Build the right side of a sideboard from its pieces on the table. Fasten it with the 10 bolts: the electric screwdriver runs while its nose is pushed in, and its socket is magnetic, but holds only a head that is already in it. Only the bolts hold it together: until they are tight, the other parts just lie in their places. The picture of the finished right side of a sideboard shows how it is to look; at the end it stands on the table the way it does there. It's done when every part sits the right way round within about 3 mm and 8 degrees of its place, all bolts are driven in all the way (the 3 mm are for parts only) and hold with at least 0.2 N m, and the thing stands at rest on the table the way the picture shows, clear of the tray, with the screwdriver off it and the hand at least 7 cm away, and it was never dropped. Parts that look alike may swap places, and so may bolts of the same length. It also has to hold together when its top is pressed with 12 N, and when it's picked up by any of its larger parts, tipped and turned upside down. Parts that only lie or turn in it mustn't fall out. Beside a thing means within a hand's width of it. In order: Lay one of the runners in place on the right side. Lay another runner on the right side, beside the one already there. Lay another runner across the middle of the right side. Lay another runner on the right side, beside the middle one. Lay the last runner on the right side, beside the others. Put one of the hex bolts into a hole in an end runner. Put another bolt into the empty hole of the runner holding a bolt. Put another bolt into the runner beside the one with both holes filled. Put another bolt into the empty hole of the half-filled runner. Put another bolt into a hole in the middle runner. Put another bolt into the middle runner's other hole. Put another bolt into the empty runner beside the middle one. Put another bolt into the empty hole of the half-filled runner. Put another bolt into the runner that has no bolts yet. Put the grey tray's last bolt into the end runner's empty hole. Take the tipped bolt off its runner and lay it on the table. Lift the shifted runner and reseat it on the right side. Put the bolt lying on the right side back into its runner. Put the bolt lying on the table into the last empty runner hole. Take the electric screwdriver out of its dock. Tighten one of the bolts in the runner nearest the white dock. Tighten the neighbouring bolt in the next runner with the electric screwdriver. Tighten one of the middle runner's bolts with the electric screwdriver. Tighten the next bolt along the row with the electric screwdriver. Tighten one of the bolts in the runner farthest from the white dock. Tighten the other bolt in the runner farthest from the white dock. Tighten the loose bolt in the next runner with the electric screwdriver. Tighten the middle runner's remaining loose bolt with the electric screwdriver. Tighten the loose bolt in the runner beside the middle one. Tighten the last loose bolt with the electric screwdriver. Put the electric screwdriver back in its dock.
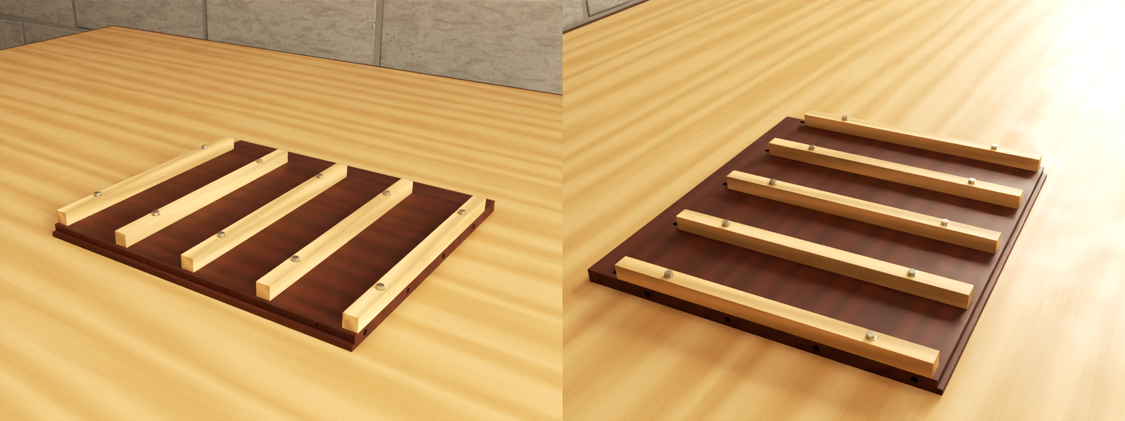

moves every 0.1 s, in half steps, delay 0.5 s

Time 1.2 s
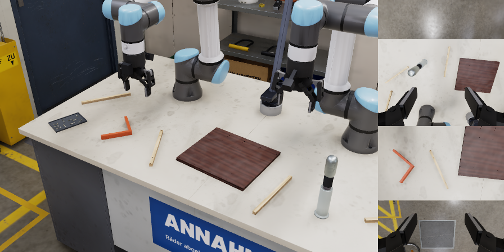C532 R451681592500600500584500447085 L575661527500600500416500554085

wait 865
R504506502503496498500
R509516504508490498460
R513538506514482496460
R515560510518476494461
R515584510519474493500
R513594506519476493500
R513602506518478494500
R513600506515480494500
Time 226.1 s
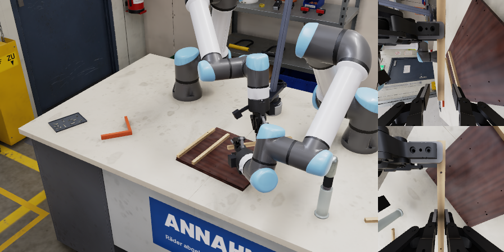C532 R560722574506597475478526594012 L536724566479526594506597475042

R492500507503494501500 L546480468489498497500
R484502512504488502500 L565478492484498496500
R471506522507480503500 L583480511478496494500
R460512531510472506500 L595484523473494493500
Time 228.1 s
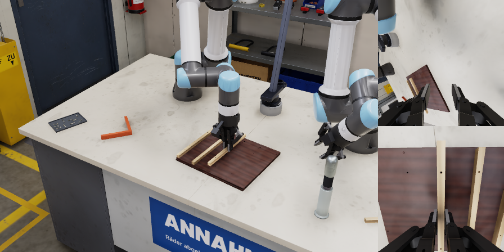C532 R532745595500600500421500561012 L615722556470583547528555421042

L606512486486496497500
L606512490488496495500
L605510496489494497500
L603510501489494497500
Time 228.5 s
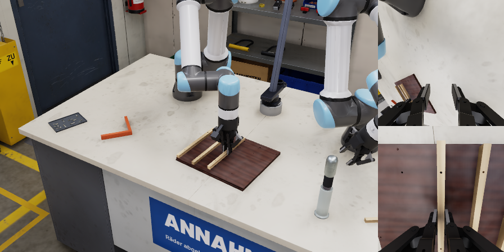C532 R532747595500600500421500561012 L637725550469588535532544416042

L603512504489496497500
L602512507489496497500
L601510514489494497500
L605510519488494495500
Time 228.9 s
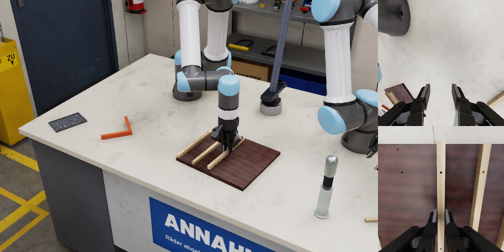C532 R532747595500600500421500562012 L660728548469592525536536414042

L605512524489494497500
L604512526489494497500
L603514532489492497500
L601514533488492495500
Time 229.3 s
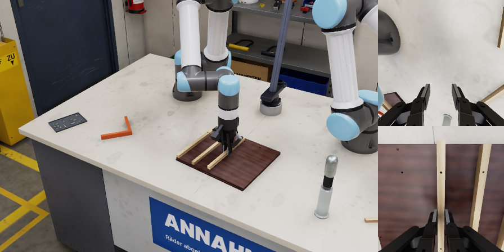C532 R532747595500600500421500562012 L682730549468593516540528413042

L599514530486490497500
L597514522485488498500
L597516507482486497500
L596518497481484495500
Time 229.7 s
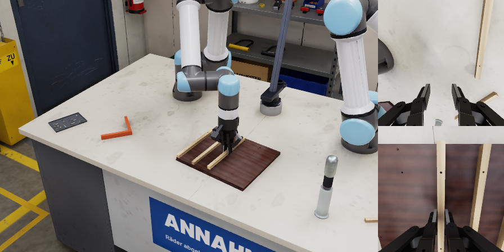C532 R532747595500600500421500562012 L704733554468595505545520413042

L573514489484488496500
L546510487489492497500
L524504490495494499500
L507502496
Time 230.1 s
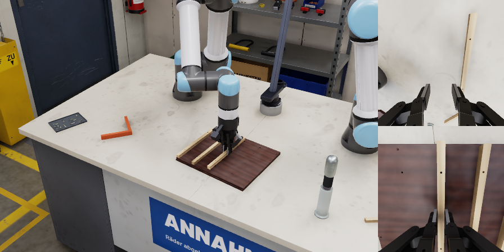C532 R532747595500600500421500562012 L726736560469595492553510416042

hold
L499500498499500498500
hold
L500500500
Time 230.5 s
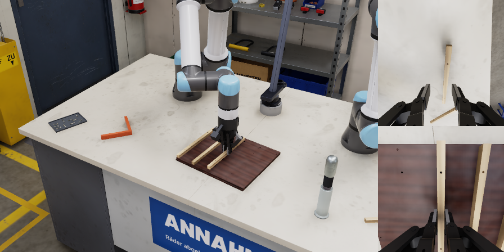C532 R532747595500600500421500562012 L739739558472594480560501420042

hold
hold
hold
hold
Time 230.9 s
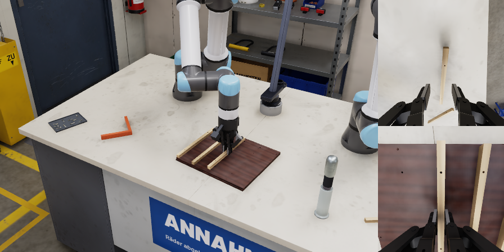C532 R532747595500600500421500562012 L740739558473594479560500420042

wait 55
R502504499
R502508499
R500508500
R498508501
R500510500
R500510500
R500508500
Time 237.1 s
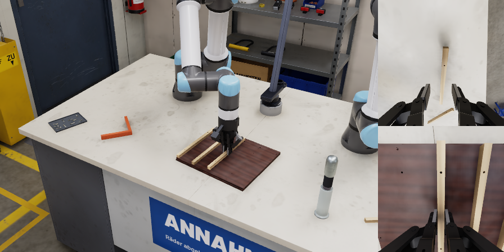C532 R532748595500600500421500562012 L740739558473594479560500420042

R499506498
R500506500
hold
hold
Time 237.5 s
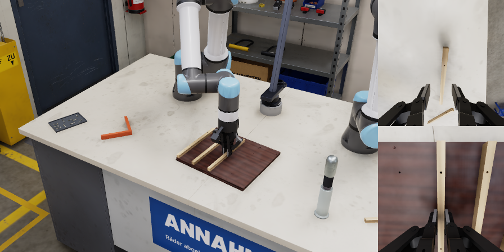C532 R532750595500600500421500562012 L740739558473594479560500420042

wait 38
R500506500
hold
hold
hold
hold
hold
hold
hold
hold
hold
hold
hold
hold
hold
hold
hold
hold
hold
hold
hold
hold
hold
hold
hold
hold
hold
hold
hold
hold
hold
hold
hold
hold
hold
hold
hold
hold
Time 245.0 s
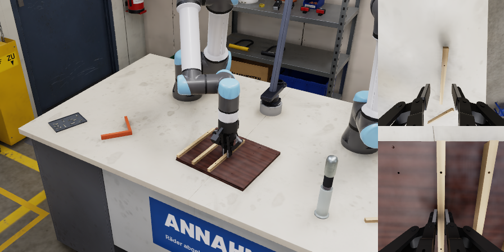C532 R532750594500600500421500562012 L740739558473594479560500420042

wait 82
R500506500500500500530
hold
hold
R500500500
R500498500
R500490500 L495504496502500496500
R500478500 L488508488507502491500
R500462500 L477516477511502484500
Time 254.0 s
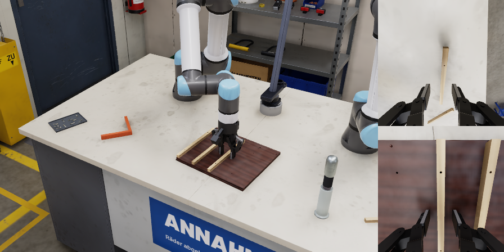C532 R532751594500600500421500562042 L740739558473594479560500420042

R500452500 L468520470516502479500
R501456497 L462524467518504475500
R501470497 L463524466517504474500
R500486500 L469526472514504477500
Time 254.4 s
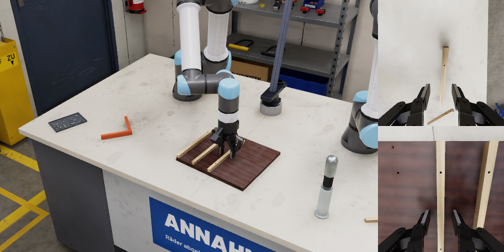C532 R532749594500600500421500562042 L738740556475595482560500420042

L475528482511502484500
L485528490506500490500
L494528494
L499522498
